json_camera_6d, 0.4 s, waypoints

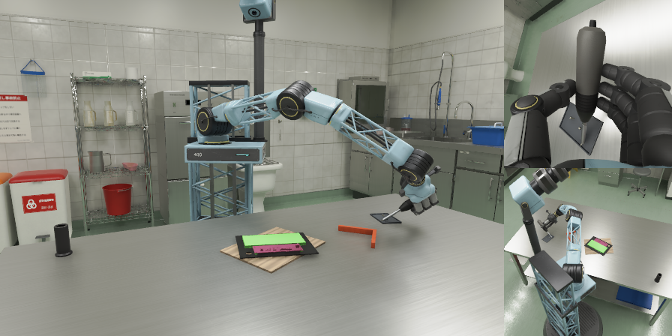R 641 124 1312, 39 48 79, 40 68 -61, 31, tips 0 -28 175, 30 26 177, 0 26 177, -30 25 177. Base. Camera 444, 0 -98 -17
{"arm": {"position": [0.641, 0.124, 1.312], "rotation": [0.830, -0.552, -0.074, 0.399, 0.682, -0.613], "gripper": 0.031, "thumb": [0.000, -0.028, 0.175], "index": [0.030, 0.026, 0.177], "middle": [0.000, 0.026, 0.177], "ring": [-0.030, 0.025, 0.177]}, "base": [0.000, 0.000, 0.000]}

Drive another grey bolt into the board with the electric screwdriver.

{"arm": {"position": [0.640, 0.123, 1.314], "rotation": [0.829, -0.555, -0.075, 0.401, 0.681, -0.612], "gripper": 0.016, "thumb": [0.000, 0.000, 0.164], "index": [0.030, 0.012, 0.173], "middle": [0.000, 0.011, 0.173], "ring": [-0.030, 0.009, 0.172]}, "base": [0.000, 0.000, 0.000]}
